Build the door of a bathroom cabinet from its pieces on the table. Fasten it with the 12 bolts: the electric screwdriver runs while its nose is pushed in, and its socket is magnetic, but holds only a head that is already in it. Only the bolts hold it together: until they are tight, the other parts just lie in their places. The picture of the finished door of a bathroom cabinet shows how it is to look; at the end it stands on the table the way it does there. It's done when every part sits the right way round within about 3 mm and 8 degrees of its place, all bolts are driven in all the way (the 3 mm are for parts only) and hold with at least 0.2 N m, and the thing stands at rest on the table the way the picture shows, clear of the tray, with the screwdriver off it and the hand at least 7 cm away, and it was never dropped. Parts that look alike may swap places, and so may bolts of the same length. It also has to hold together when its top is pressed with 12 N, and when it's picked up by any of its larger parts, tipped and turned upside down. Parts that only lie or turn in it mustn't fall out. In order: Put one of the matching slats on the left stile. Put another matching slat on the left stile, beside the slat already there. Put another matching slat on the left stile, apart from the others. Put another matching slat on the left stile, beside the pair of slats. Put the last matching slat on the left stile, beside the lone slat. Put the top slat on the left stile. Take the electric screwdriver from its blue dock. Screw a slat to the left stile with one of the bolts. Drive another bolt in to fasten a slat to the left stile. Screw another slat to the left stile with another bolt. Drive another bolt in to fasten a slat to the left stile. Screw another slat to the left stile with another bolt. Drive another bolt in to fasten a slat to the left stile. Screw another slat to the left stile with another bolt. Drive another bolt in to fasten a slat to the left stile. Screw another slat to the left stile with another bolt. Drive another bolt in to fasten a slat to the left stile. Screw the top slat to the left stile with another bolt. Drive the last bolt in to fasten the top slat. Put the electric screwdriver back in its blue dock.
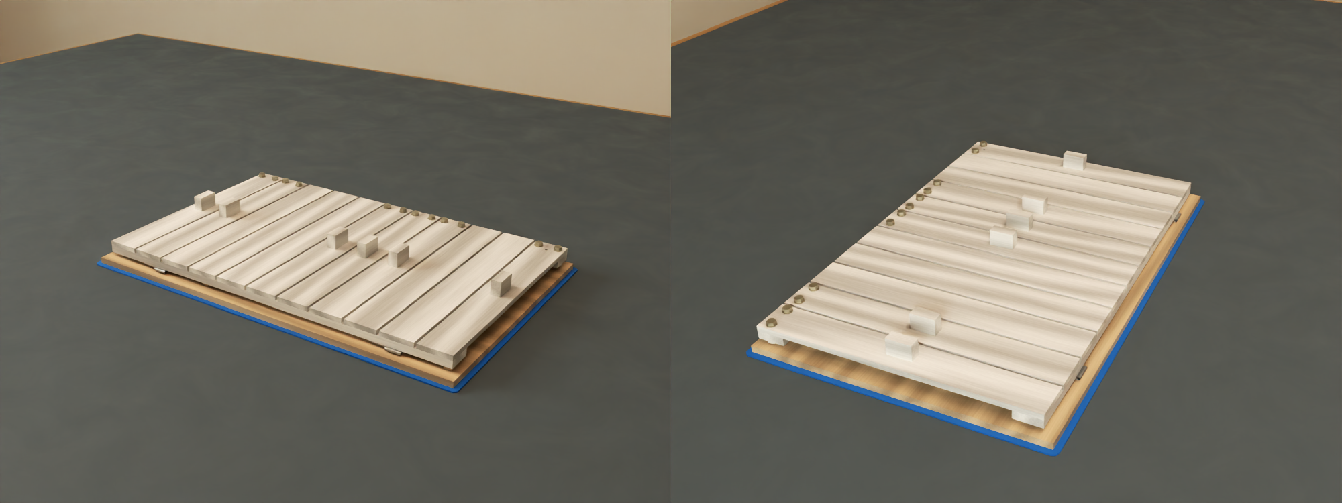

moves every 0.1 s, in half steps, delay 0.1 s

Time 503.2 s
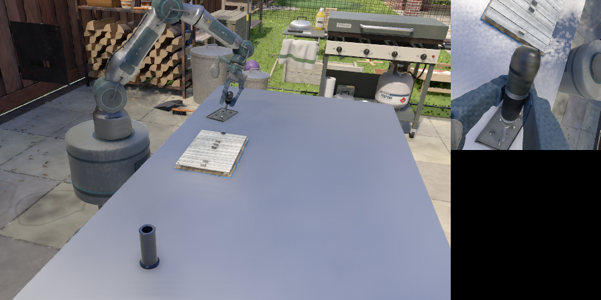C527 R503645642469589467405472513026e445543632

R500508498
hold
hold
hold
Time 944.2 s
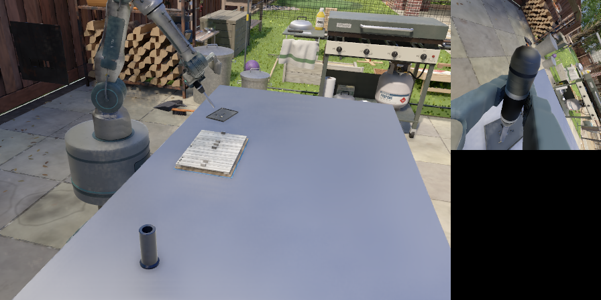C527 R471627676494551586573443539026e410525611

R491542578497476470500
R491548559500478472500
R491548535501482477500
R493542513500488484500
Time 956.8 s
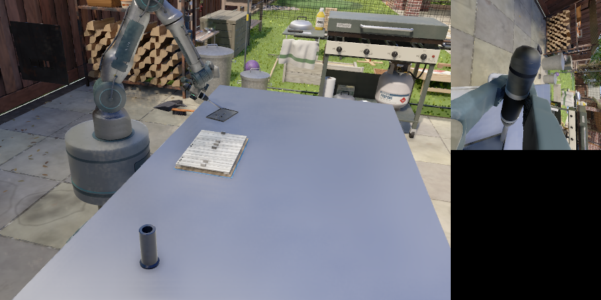C527 R470647693485555582541428556026e429532622

R515498490
R516496488
R516494488
R517494489
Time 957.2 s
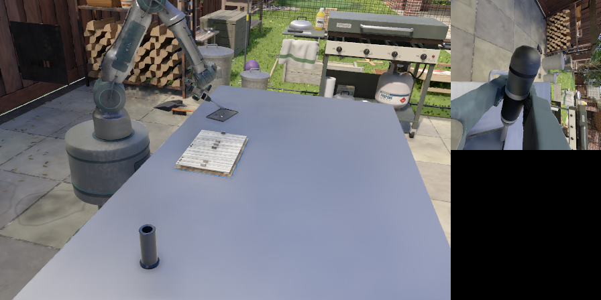C527 R473647691485555582541428556026e431533621

R517496489
R519498488
R517498489
R517496489
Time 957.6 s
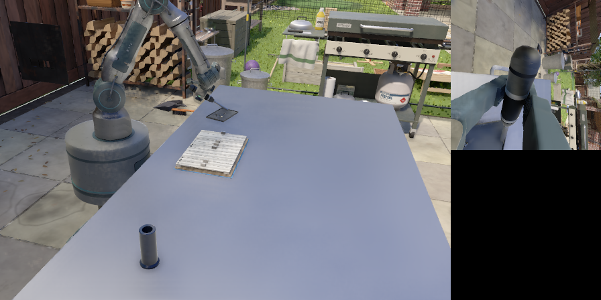C527 R477647689485555582541428556026e433534621

R516496488
R517496486
R519498485
R517498486
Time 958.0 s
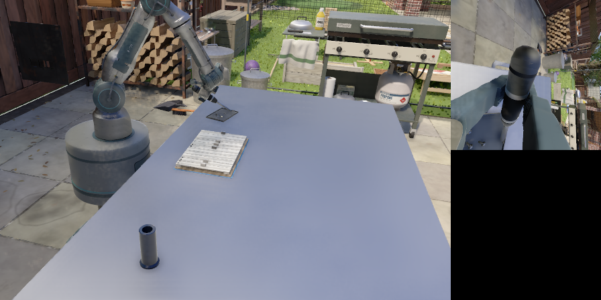C527 R481647687485555582541428556026e435535620

R515496486
R511496488
R511496491
R506496494
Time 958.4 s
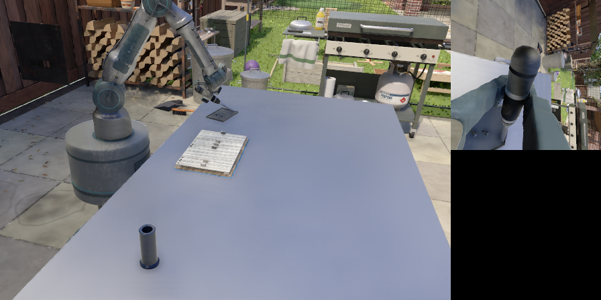C527 R484647684485555582541428556026e437536619

R504496495
R503496498
hold
R494496499
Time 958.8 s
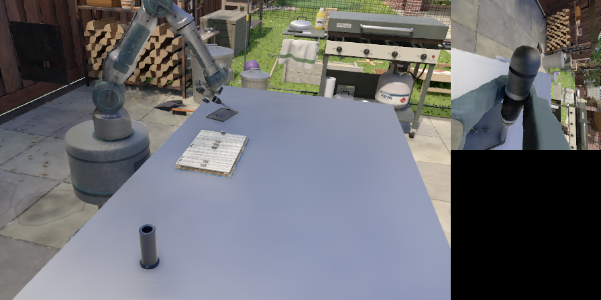C527 R485646684485555582541428556026e438536618

R489494498
R487490499
R490488499
R494490499
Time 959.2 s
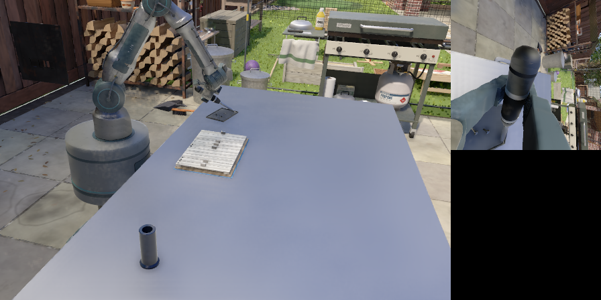C527 R484646684485555582541428556026e437535618

hold
hold
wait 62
R497496495500496500500
R495498489497490499500
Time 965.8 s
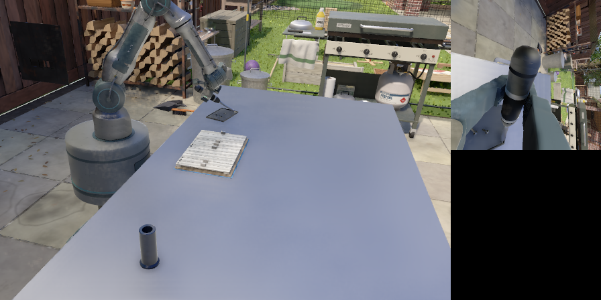C527 R484645684485555582541428556026e436535618

R498502482497484499500
R500502477496480498500
R502502478497482499500
R501500488497490499500
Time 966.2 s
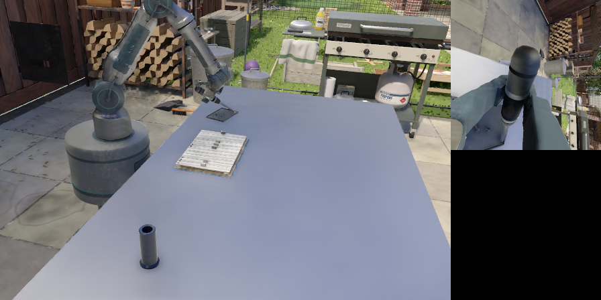C527 R484646681477556579535429561026e439536618

R503502496
R504498500
R504498498497498499500
R499500498490494498500
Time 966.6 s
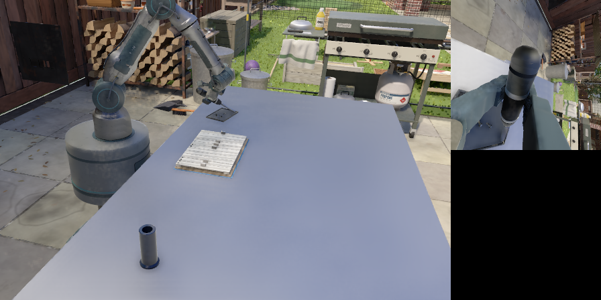C527 R485647679474557578532429563026e441538618

R497504497485490496500
R495504498482488495500
R495504498483488494500
R495504498481488495500
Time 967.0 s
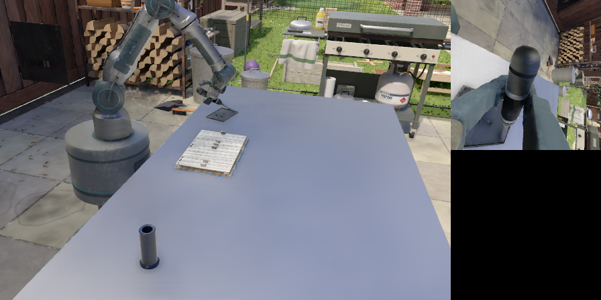C527 R484648679471565570526435571026e439537619

R496504495482486496500
R496502495482486496500
R494502495482488495500
R495502497482488495500
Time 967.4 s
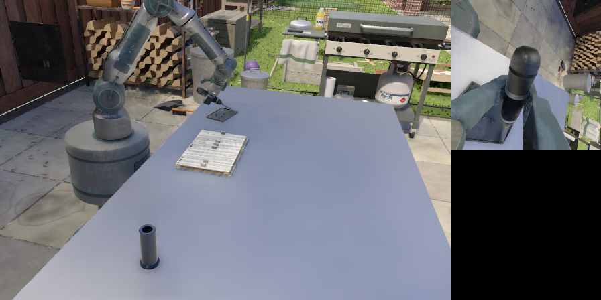C527 R484649678468575558517444581026e438536622

R495502495482486494500
R496502493483486496500
R496502493483486495500
R497504492481486495500
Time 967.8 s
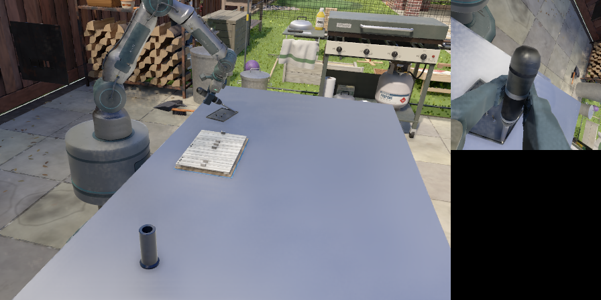C527 R483650678466583544508455589026e436536625

R495504493481486495500
R495502492481486494500
R497500492482488495500
R498500494480488495500
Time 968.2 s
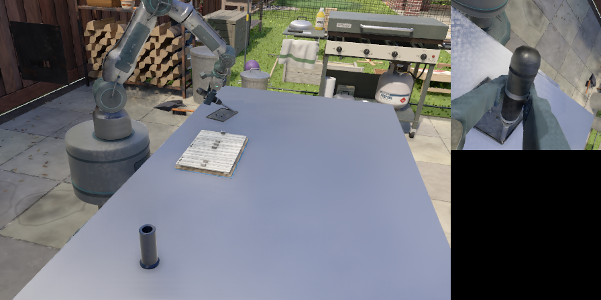C527 R483651676466589529498468595026e435536628

R496502492480486494500
R498502492480486496500
R498500492484488495500
R500496496
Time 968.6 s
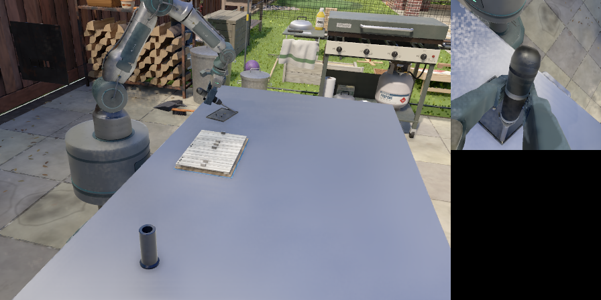C527 R483652675467593513488482598026e435537631

R500492498498496500500
R502490498
R504490500
R504490500
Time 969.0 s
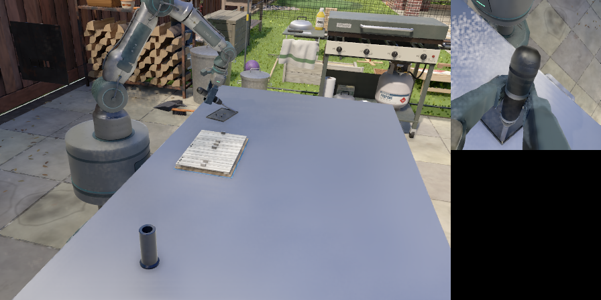C527 R483652674466594508485486598026e435537633

R504490502
R504490500
R502490500
R498490500
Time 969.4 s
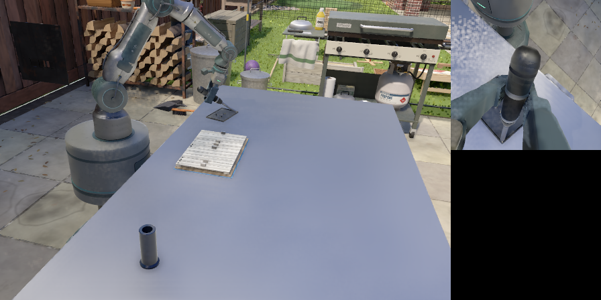C527 R483651675466594508485486598026e435537633

R492486497
R487480494
R487476494
R488474497
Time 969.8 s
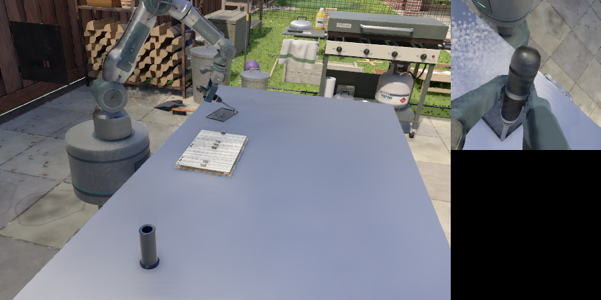C527 R482649674467594509484486598026e433536631

R490476499
R494484499
hold
hold
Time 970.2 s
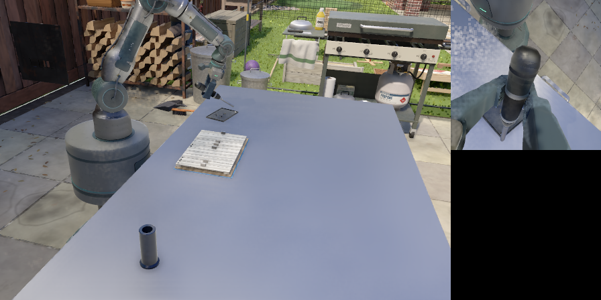C527 R481645674467594509484486598026e430534630

hold
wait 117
R498496496498498500500
R502502482496488498500
R504508468495478495500
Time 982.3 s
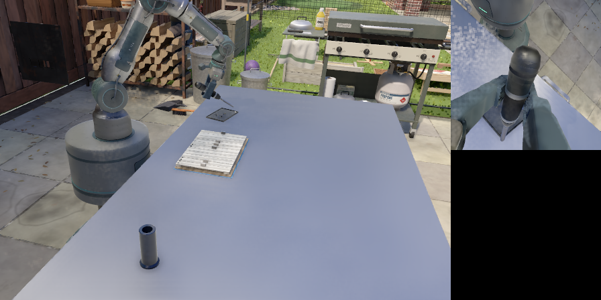C527 R481646674467594507483486598026e431534630

R508514459491470495500
R511516457489466496500
R515518459489464495500
R516516459489464494500
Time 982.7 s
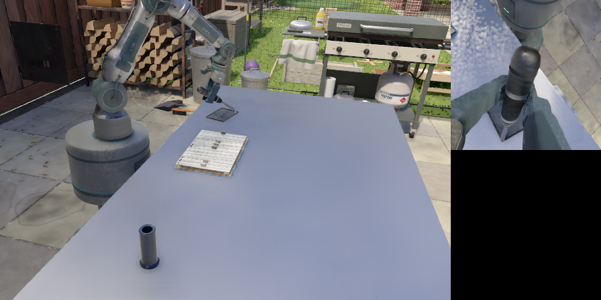C527 R483649666469595495462493592026e432535631

R519514460490464493500
R519510467492468494500
R514504480493480496500
R506498495
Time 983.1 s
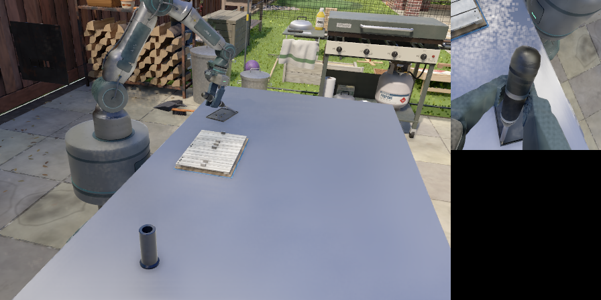C527 R487653658475595483442499581026e434537633

R502498504
R501498506503502500500
R500496507509508504500
R499494509515512511500
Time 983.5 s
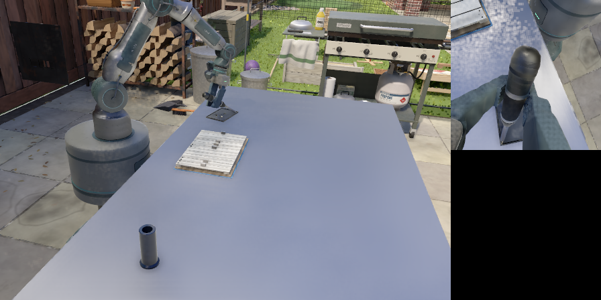C527 R487653659475595482441500581026e435537633

R499494509518514513500
R499494509520516513500
R498494508519516514500
R498492508520516513500
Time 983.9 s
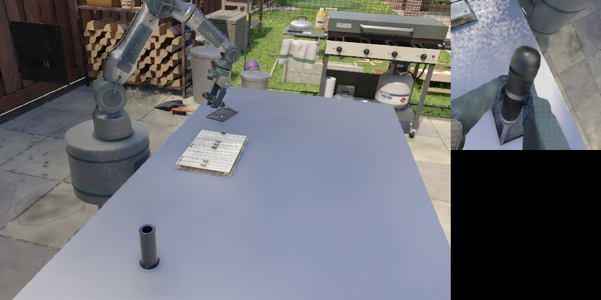C527 R487652661465594497450484585026e437538631

R498492508520516514500
R498492508520516514500
R500492506518516514500
R500492506518516513500
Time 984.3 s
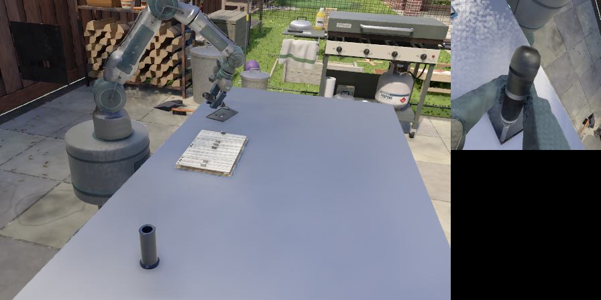C527 R487651662457589514461468587026e441539627

R500492506519518513500
R500492506521518515500
R500490506519518515500
R503490507519518515500
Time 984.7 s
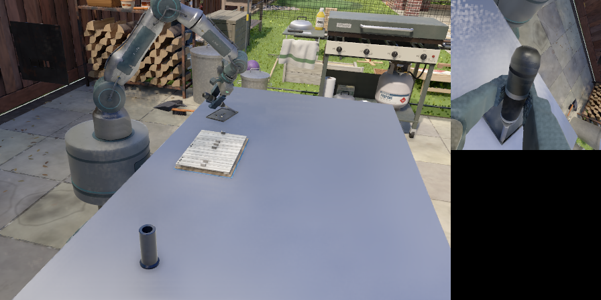C527 R486650663451581530475453585026e444541624

R501490506520518514500
R501490506520518513500
R501490504518518514500
R502490504519518514500
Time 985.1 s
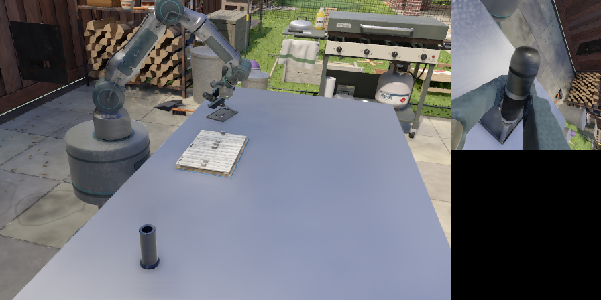C527 R487648665447571547490440579026e448543620

R504490504521518515500
R504490504521518517500
R502488504520516516500
R500488502516516514500
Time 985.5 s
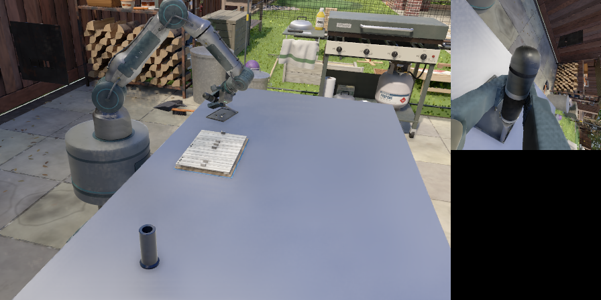C527 R488647666447557563505428570026e452545617

R500488502508510510500
hold
R498492500500500500500
R498490500
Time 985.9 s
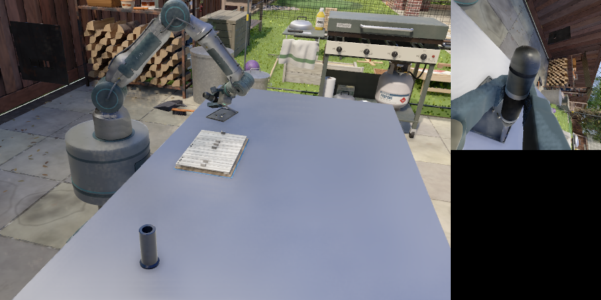C527 R488646667447550569514425565026e454547615

R498490500
R500490500
R500490500
R500490500
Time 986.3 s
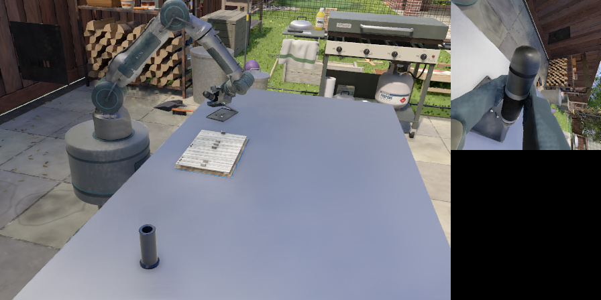C527 R488645667447550569513425565026e454547615

R496490496
R491488495
R489484491
R489478491
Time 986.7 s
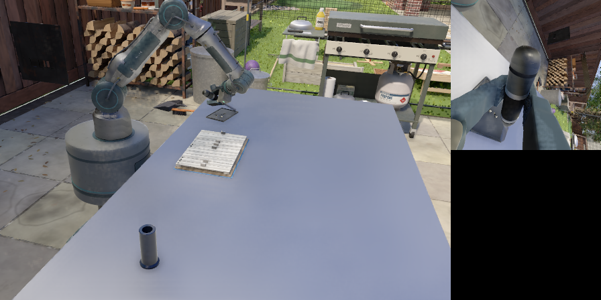C527 R487643666447550569513425565026e453546615

R491476491
R493476493
R495482494
hold
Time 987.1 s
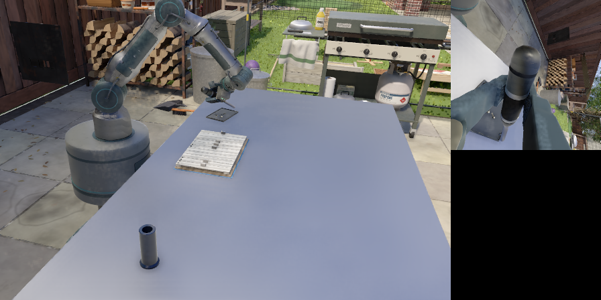C527 R486639665448550569513425565026e450543614

hold
hold
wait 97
R496498502500504500500
R493502515500512498500
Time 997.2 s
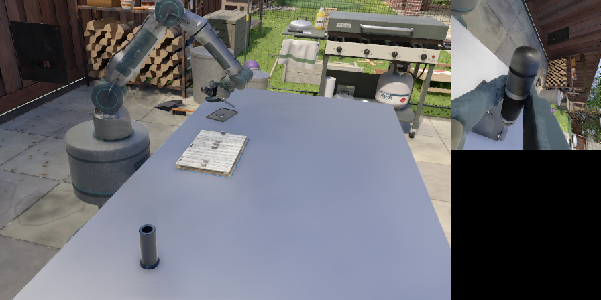C527 R486639665447550569513425565026e449543614

R490504525498520498500
R490504534498526498500
R492506536498528498500
R494508538498530498500
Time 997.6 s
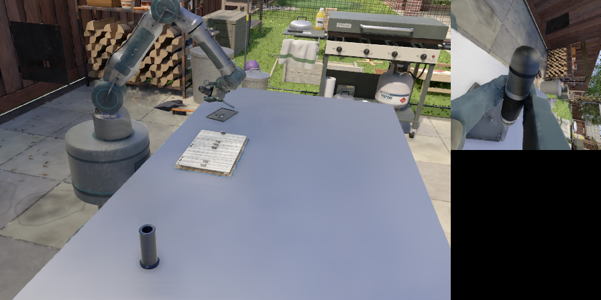C527 R485640671458551575523426563026e446540614

R495506536498530499500
R497506537497530499500
R499506537497530497500
R500508539497530497500
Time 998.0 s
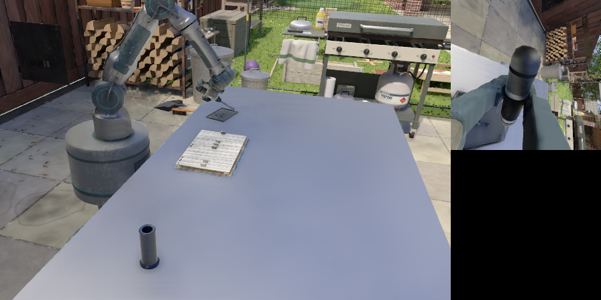C527 R484643679475552582535426558026e440537616

R501506538497530499500
R505506536497528499500
R507506536497528499500
R508508534496530498500
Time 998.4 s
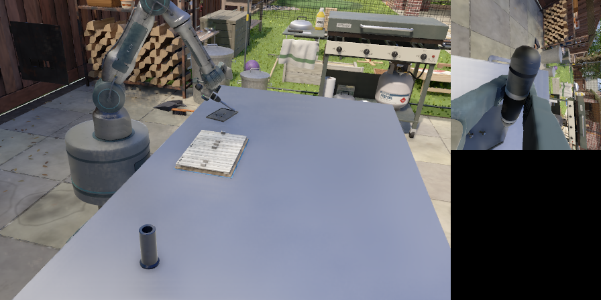C527 R486645687492554584546427551026e435534619

R506506526497526497500
R504502513499514499500
R504500501
R504500499
